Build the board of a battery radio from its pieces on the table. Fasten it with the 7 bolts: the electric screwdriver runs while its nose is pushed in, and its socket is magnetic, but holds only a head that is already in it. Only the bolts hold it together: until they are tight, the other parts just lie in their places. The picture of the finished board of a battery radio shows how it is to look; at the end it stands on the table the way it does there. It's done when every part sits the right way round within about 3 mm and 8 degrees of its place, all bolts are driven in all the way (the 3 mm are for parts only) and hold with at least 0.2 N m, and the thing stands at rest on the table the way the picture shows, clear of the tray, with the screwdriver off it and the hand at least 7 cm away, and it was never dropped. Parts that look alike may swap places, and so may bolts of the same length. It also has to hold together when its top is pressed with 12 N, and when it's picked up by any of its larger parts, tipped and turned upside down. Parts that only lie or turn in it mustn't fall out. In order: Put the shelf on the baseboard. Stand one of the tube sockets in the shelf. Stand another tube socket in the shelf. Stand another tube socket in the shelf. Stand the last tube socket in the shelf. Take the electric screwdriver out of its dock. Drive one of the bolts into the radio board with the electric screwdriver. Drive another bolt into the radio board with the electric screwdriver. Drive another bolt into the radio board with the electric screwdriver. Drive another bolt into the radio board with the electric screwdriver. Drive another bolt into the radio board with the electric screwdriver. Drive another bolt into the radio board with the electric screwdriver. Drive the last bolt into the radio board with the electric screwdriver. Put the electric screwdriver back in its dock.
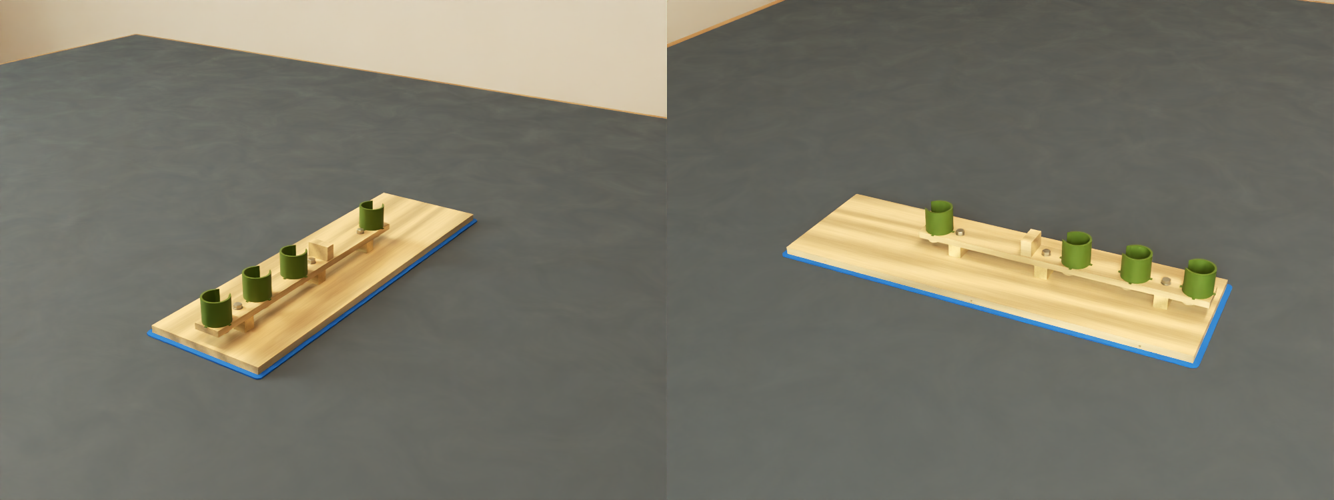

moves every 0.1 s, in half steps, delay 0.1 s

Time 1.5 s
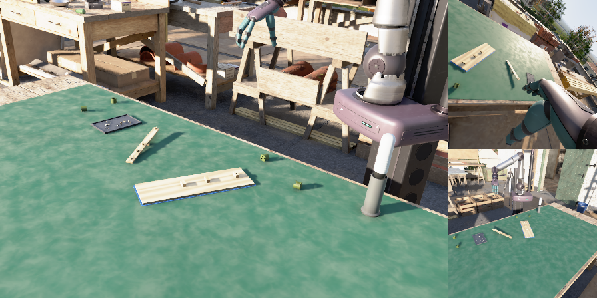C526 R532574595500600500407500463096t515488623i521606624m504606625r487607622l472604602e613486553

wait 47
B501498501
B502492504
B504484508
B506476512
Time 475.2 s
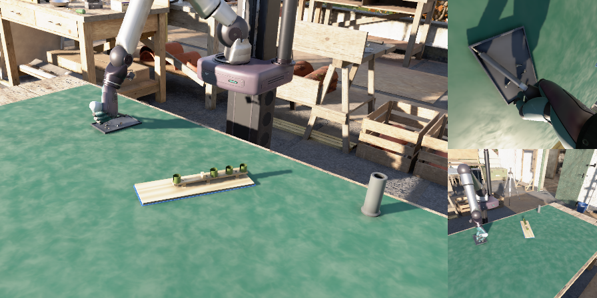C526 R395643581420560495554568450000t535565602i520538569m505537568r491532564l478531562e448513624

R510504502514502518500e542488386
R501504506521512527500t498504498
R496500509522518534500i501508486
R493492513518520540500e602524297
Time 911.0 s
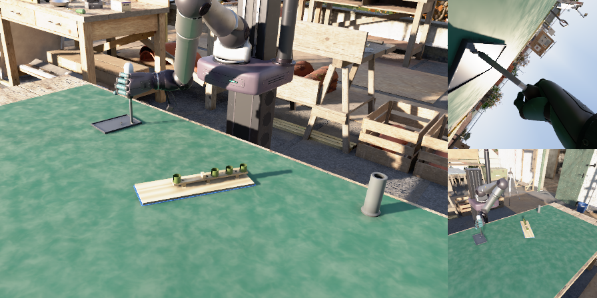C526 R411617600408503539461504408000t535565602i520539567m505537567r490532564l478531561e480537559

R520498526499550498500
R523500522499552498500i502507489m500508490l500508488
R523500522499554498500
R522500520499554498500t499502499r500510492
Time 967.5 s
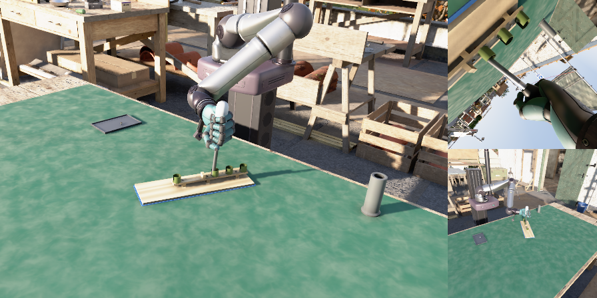C526 R498612487467497406593516467000t535565603i520539567m505537567r491532563l478531561e555549560

R554498526480502544500
R541502519485502532500
R527502513490500521500
R514498509
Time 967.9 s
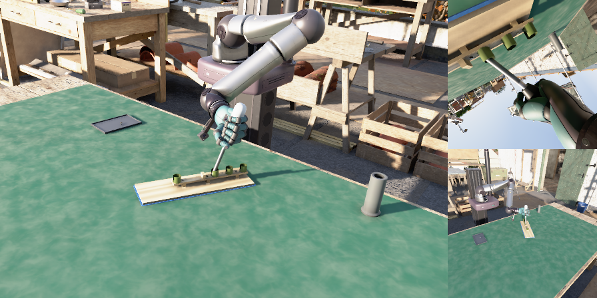C526 R506611490469480407587534464000t535565603i520539567m506537567r491532563l478531561e565553566

R508492507
R505486506
R508480507i501507490m500508490
R510474506
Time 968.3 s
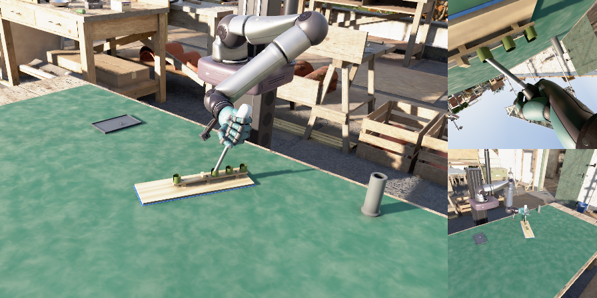C526 R508610491471477407585537464000t535565603i520539567m506537567r491532563l478531561e567554567

R512472505
R512472505r499511492
R510478506
R514484513l500509489
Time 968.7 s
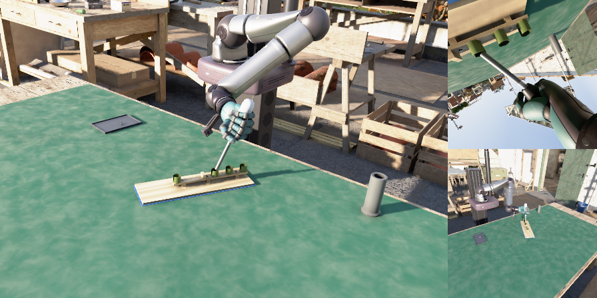C526 R509607491471477407585537463000t535565603i520539567m506537567r491532563l478531561e568551569

R516488519m499508490
R522490525
R521492527
R515494521
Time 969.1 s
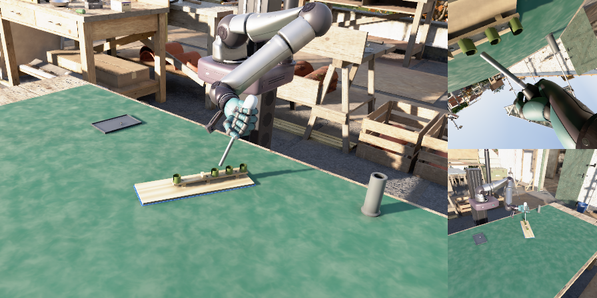C526 R512605493470477407585537463000t535565603i520539567m505537567r491532564l478531561e570548572

hold
hold
hold
Rm500508490
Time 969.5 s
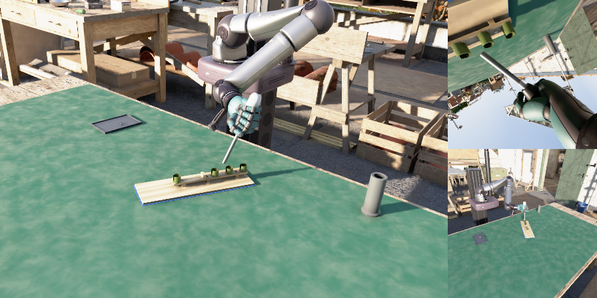C526 R514604496470477407585537463000t535565603i520539567m505537567r491532564l478531561e571547574

Rr499510492
hold
hold
hold
hold
hold
hold
hold
Rl501508488
Rm501508490
hold
hold
hold
hold
Rm500508490
hold
hold
hold
Rm499508490
hold
hold
hold
hold
Rr499510491
hold
Rl501509488
hold
Rm500508490
hold
hold
hold
Rr498510492
hold
hold
hold
hold
hold
Rm501508489
Rr499511492
hold
hold
hold
Rm500508490
hold
hold
hold
Rl500508488
Rm499508490
hold
hold
hold
hold
Rr499510492
hold
hold
hold
Rm500508490
Rl501509488
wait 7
Rm501508490
hold
hold
hold
hold
Rm500508490
hold
hold
hold
Rm499508490
hold
hold
hold
hold
Ri500508490
Rl501509489
hold
hold
hold
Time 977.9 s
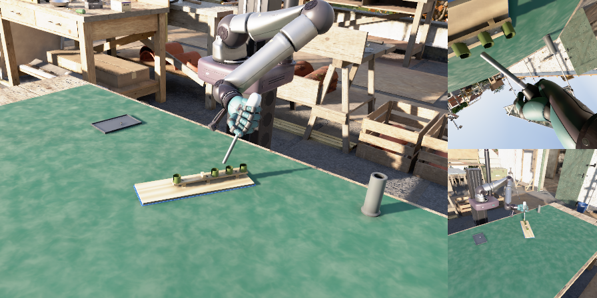C526 R514604496470477407585537463000t535565602i520539567m505538567r491532564l478531561e571547574

Rm500508489
Ri501507490
hold
R499496503
R497484506500502500500m501508489
R490472512497506499500
R475464526495516498500r500510492l500508488
R458464542490526498500i501507489
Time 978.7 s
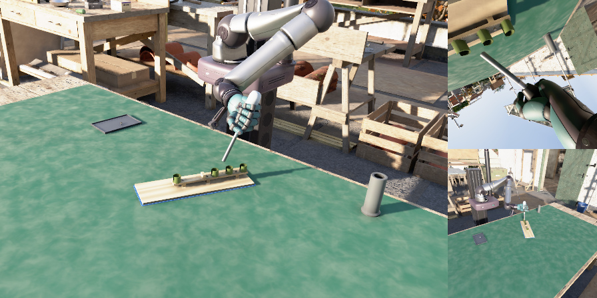C526 R513602497469476408585537462000t535565602i520539567m506538567r491532564l478531561e572546575

R444468558486536498500
R432474569484542499500
R429482575483546502500r499510492
R425486577484550504500m500508490
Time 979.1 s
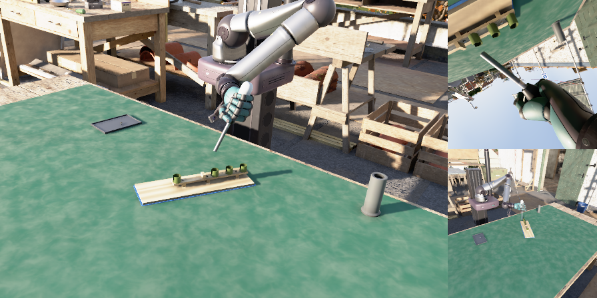C526 R504597505453470417577533445000t535565603i520539567m506537567r491532564l478531561e572543577

R427492576486550507500
R428494573486552507500m499508490
R428498573488552508500r498510492
R428500573488552508500
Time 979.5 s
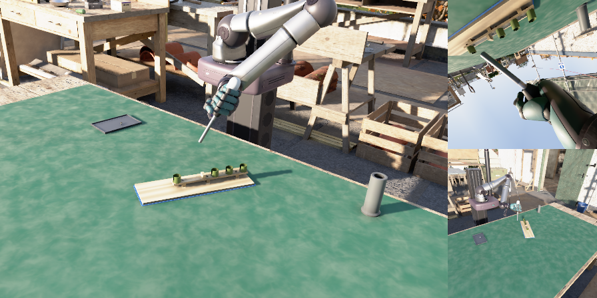C526 R492596517435462435558530424000t535565603i520539567m505537567r491532564l478531561e574543578

R429502572490552507500
R431502567490552507500l501509488e477492482
R434500563489552506500
R433500562489552506500e467486474
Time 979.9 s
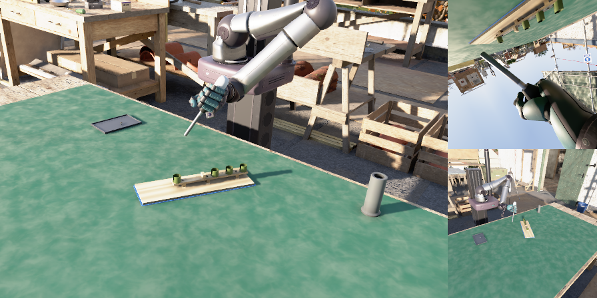C526 R481596528422455457534527410000t535565603i520539567m505537567r491532564l478531561e574545578

R435502561488552504500
R435504561488552504500
R436504560488552502500
R440504558489552501500
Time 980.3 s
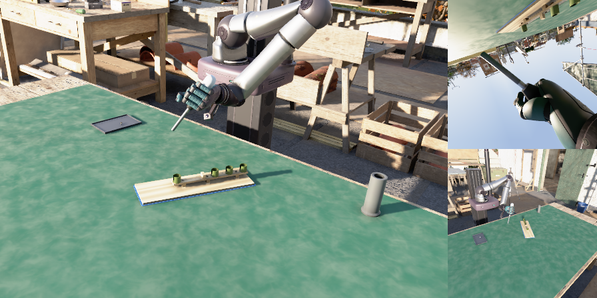C526 R471596538415451482508522403000t535565603i520539567m505537567r491532564l478531561e569544574

R443504554488552499500
R448504552488552499500i502507490
R449502549487552500500
R449504549487552500500
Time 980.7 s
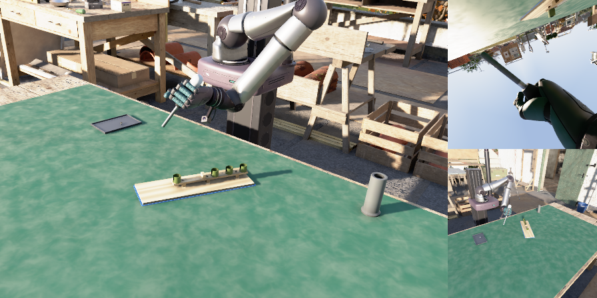C526 R462597548414449509481516403000t535565602i520539567m505537567r491532564l478531561e565544569

R447504550486552498500m500508489
R445504551485550497500
R447502550485550497500i501507490
R451502548483550498500
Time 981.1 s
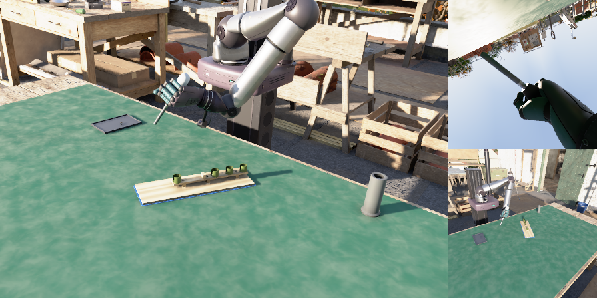C526 R454598556420451535455509411000t535565602i521539567m505537567r491532564l478531561e558544564

R455502548483552498500r499510492
R457502547483550498500
R457502547482550496500i500507489e440492475
R456502550482550496500
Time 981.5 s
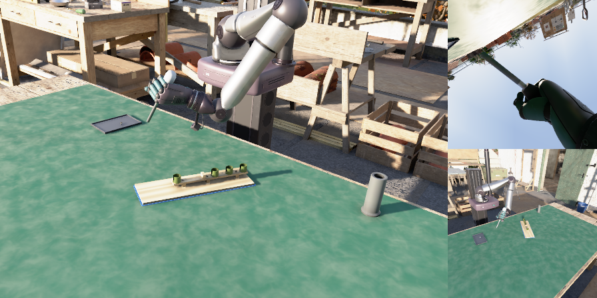C526 R448599564433456559433502426000t535565602i521539567m505537567r491532564l478531561e549543559

R454504551480550497500m501508490
R455504552479550495500
R457504552479548495500
R460506550481548494500
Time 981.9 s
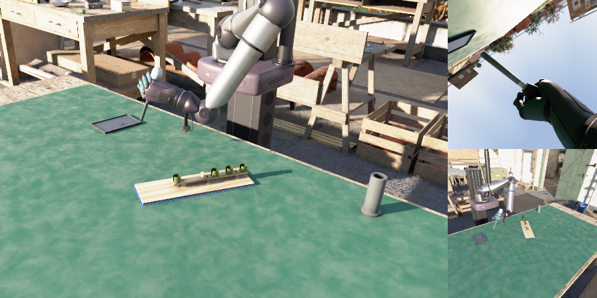C526 R442600572451463579416497446000t535565602i520539567m506537567r491532564l478531561e539542555

R462506549482548496500
R465508550480550497500m500508490e423496486
R465508550479550495500i501507490
R465510550478550496500
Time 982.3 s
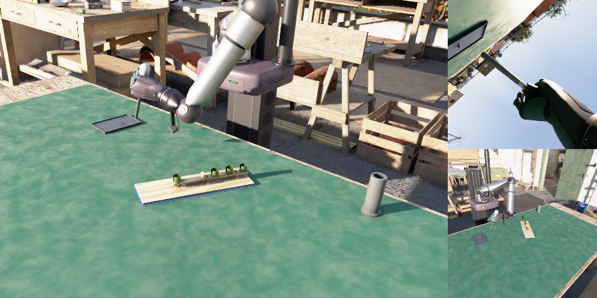C526 R437602580472472592405495470000t535565602i520539567m506537567r491532564l478531561e526540553

R465510550478548496500
R466510551478548496500
R466510551477548494500m499508490e416492503
R467512553477548494500
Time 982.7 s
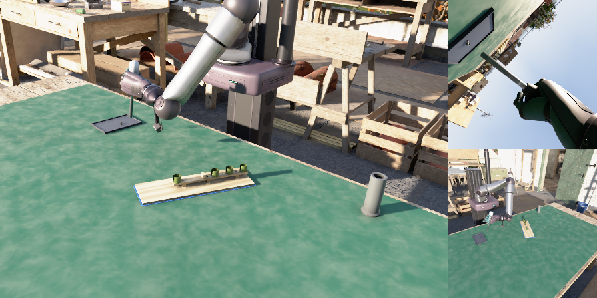C526 R432604588497483598400496496000t535565602i520539567m506537567r491532564l478531561e514539552

R467512553477548494500
R467514553477548494500
R467516553477548494500r500510492
R466520551477546494500
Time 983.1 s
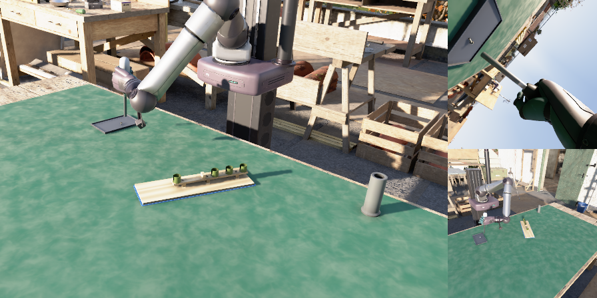C526 R428606595522494597402500522000t535565602i520539567m505537567r491532564l478531561e500538553

R468524548478544493500
R471528544478540493500
R478530536484530495500m500508490r499510492e424508523
R485530523489520497500e440508520
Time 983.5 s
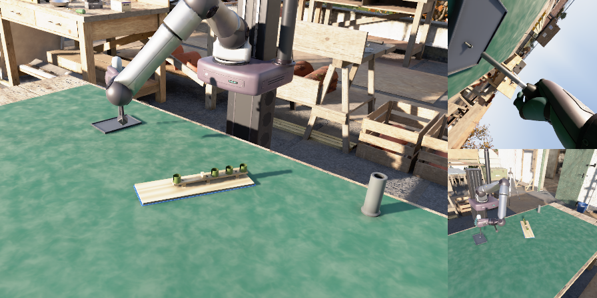C526 R425611602544503590410507543000t535565602i520539567m505537567r491532564l478531561e486538557

R493524513
R497514506496504500500
hold
hold
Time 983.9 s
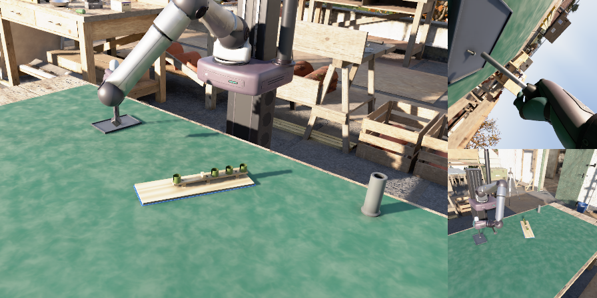C526 R423615604549505587413509549000t535565602i520539567m505537567r491532564l478531561e479539559

R501498502r498510492
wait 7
Rm501508490
Rr499510492
hold
hold
hold
Rm500508490
hold
hold
hold
hold
Rm499508490
hold
hold
hold
hold
hold
hold
R504500503
R511504508499500503500
R519506510m500508490
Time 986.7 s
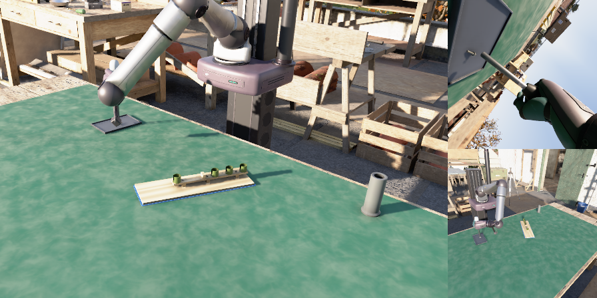C526 R423615604549505587413509549000t535565602i520539567m505537567r491532564l478531561e479539559

R517510511
R511510508r500510492
R505510504
R501508502
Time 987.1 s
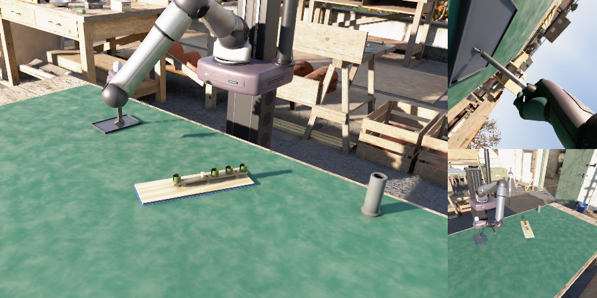C526 R426616605549506587413508548000t535565602i520539567m505537567r491532564l478531561e479539559

R499506503
R498504505500496500500r499510492
R497502511500486500500
R493502517500472500500
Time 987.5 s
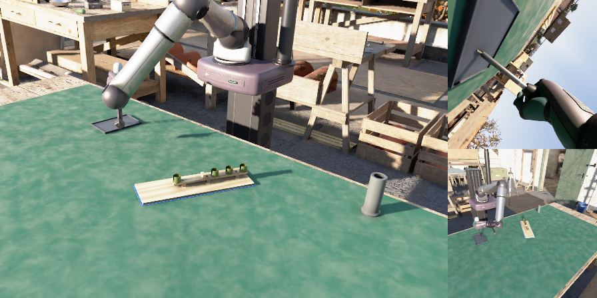C526 R426617605548506587413508548000t535565602i520539567m505537567r491532564l478531561e479540559

R492502524500462500500
R491500527500454500500m501508490
R491500527500452500500e557484489
R491500527502450499500r498510492
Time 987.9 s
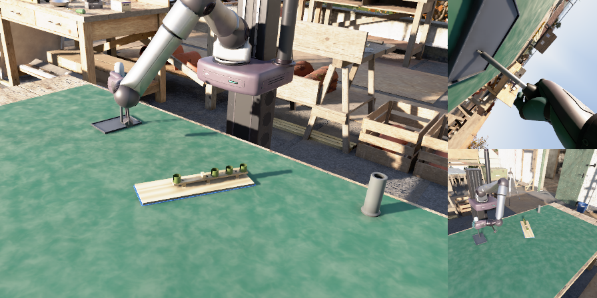C526 R424617609531507595405508530000t535565602i520539567m506537567r491532564l478531561e484537558

R490500523502448499500
R490500521502448499500
R490500516502448499500
R493498513500450500500m500508490e566508484
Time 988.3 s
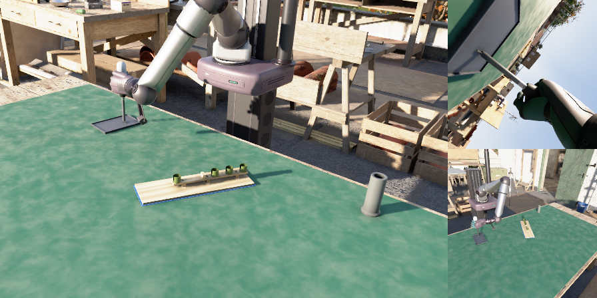C526 R421617612505506600400508504000t535565602i520539567m506537567r491532564l478531561e493535556

R493498508500450500500
R493498504500450500500
R494498501500448500500
R495500498500448500500m499508490
